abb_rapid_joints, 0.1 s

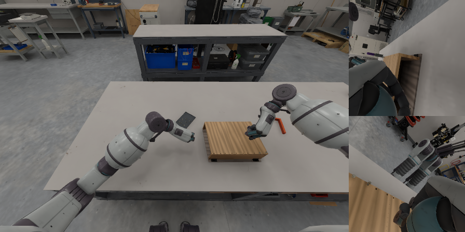R joints 44 64 -28 100 109 -103 -137, 516 -391 148, 16 38 -91, -91 41 1, 0, tips 47 78 127, 30 52 80, 7 50 80. L joints 39 26 -41 116 62 -65 -85, 549 -79 90, 53 -35 -77, 52 85 -3, 0, tips 24 -50 133, 28 -67 135, 9 -54 85. Torso joints 503. Base. Head 0 50. Camera 177 0 707, 64 0 -77, 0 -100 0
T_ROB_R: MoveAbsJ [43.7,63.7,-28.4,100.0,108.5,-103.0,-136.9], vmax, fine, tool0;
T_ROB_R: g_MoveTo 0.0;
T_ROB_R: Set_thumb [46.8,78.4,127.0];
T_ROB_R: Set_index [30.2,52.1,80.2];
T_ROB_R: Set_middle [7.2,49.9,80.1];
T_ROB_L: MoveAbsJ [39.0,26.1,-40.7,116.1,62.1,-65.0,-85.4], vmax, fine, tool0;
T_ROB_L: g_MoveTo 0.0;
T_ROB_L: Set_thumb [24.4,-50.0,132.6];
T_ROB_L: Set_index [27.6,-66.9,134.6];
T_ROB_L: Set_middle [8.8,-54.3,85.2];
Set_torso [502.6];
Set_base [0.0,0.0,0.0];
Set_head [0.0,50.1];

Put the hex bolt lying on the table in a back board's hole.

T_ROB_R: MoveAbsJ [43.9,63.4,-28.5,100.4,108.5,-102.9,-136.3], vmax, fine, tool0;
T_ROB_R: Set_thumb [46.6,79.5,126.4];
T_ROB_R: Set_index [30.1,51.7,79.7];
T_ROB_R: Set_middle [7.2,49.8,80.5];
T_ROB_L: MoveAbsJ [35.2,24.7,-43.2,121.3,55.5,-61.0,-85.1], vmax, fine, tool0;
T_ROB_L: g_MoveTo 0.3;
T_ROB_L: Set_thumb [24.4,-49.9,132.7];
T_ROB_L: Set_index [27.8,-66.9,134.4];
T_ROB_L: Set_middle [8.8,-54.4,84.6];
